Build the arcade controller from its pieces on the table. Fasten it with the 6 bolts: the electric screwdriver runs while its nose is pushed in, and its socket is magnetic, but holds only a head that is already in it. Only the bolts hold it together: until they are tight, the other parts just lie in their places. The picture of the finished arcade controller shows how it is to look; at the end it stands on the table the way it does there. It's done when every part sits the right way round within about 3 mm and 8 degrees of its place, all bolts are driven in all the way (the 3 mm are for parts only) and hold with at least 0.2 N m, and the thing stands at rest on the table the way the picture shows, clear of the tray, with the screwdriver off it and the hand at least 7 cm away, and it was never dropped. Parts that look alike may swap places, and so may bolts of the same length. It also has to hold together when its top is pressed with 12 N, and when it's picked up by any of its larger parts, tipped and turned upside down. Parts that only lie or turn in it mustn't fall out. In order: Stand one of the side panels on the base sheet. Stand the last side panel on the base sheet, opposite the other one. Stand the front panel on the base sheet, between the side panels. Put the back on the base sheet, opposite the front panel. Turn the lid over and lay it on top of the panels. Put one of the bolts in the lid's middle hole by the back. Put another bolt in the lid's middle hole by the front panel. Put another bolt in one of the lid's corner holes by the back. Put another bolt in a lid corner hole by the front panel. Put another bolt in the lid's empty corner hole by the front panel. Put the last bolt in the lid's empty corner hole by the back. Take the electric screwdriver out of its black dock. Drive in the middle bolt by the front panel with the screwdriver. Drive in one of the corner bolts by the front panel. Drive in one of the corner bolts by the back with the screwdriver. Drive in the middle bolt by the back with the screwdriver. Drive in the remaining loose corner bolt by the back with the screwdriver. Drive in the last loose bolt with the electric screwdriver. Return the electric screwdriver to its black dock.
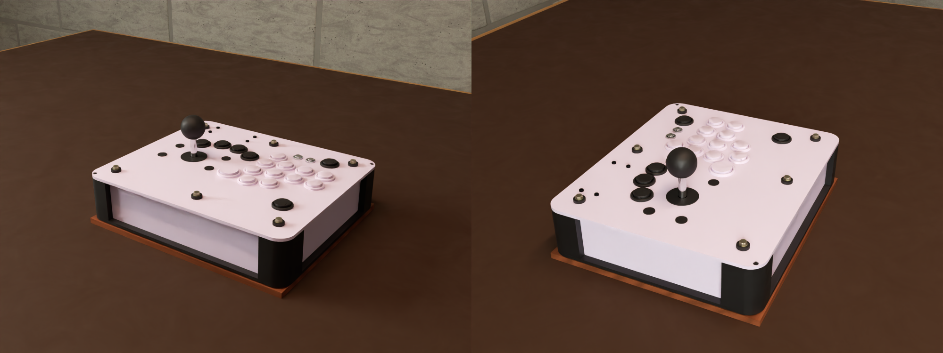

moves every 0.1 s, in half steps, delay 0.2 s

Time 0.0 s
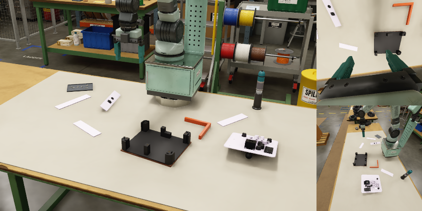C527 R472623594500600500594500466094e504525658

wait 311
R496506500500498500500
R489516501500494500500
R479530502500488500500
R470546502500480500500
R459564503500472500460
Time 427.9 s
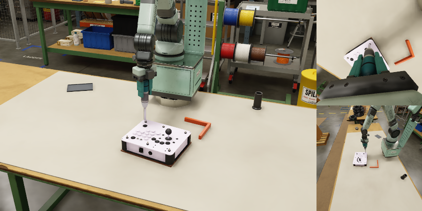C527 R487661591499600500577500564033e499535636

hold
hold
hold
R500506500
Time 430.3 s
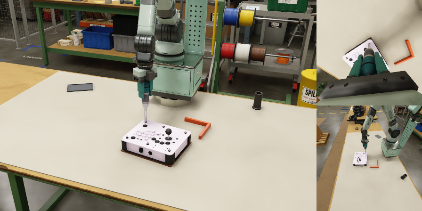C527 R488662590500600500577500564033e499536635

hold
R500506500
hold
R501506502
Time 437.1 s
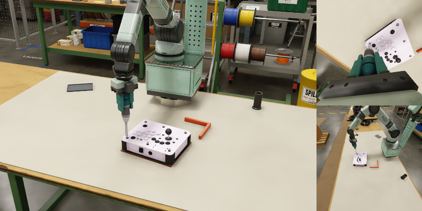C527 R469660556500600500579500561033e489552618

hold
R502508499
R504510495
hold
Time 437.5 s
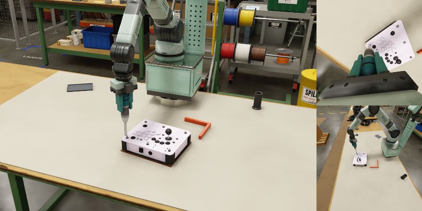C527 R469661557500600503579498561033e489553618

hold
R497504490
R497502490490500503500
hold
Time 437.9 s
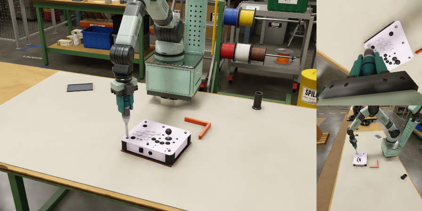C527 R469662557501600504579497561033e488554617

hold
hold
hold
hold
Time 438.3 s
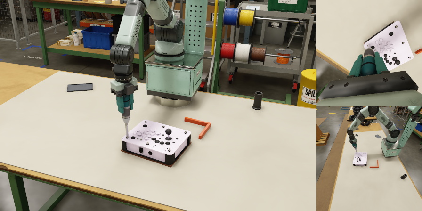C527 R469662557501600504579497561033e488554617

hold
R496502493
hold
R497502490
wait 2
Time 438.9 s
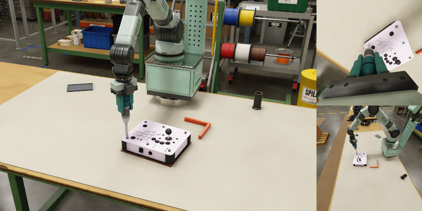C527 R468662557501600503580498561033e488553617

hold
R504504498
hold
hold
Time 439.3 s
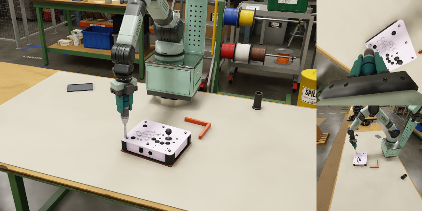C527 R468662556499600501579501561033e489553617

hold
R504504500
hold
R505504497
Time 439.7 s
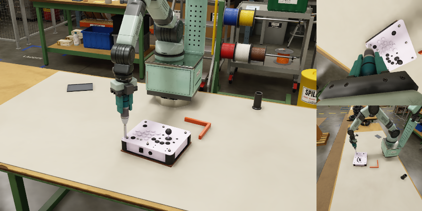C527 R468662556499600501579501561033e489553617

hold
R505506497
hold
R504506498
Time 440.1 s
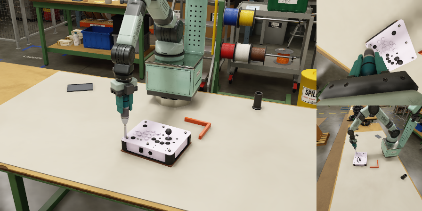C527 R468662556498600501580501561033e489553617

hold
hold
R504506500
hold
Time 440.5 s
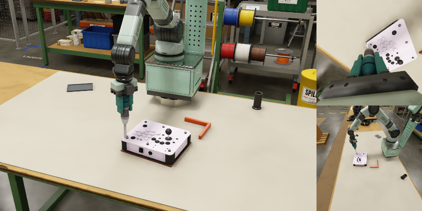C527 R468662556498600500579501561033e489553617

hold
R507506501
R505506497
hold
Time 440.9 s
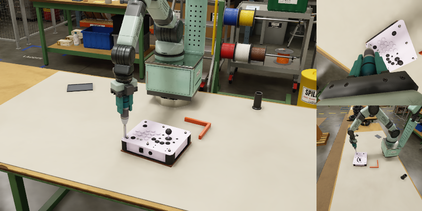C527 R468662557498600501580501561033e489553617

hold
hold
hold
hold
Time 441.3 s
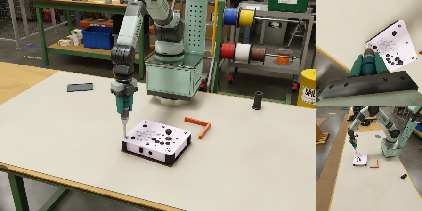C527 R468663557498600501580501561033e489553617

hold
hold
hold
R505506497
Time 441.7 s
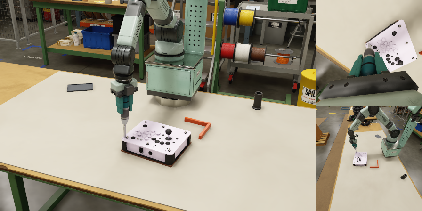C527 R468663557498600501580501561033e489553617

hold
hold
hold
R504506495
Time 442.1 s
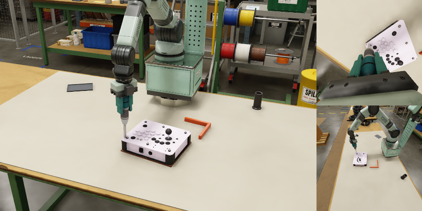C527 R468663557498600501579501561033e489553617

hold
hold
hold
hold
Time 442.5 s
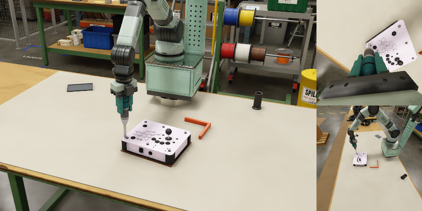C527 R468663557498600502580500561033e489554617

R505506497
R505508497
hold
R506506499
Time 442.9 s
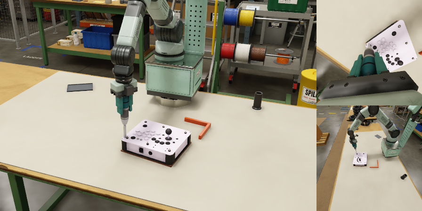C527 R468663557498600501580501561032e489554617

hold
hold
hold
hold
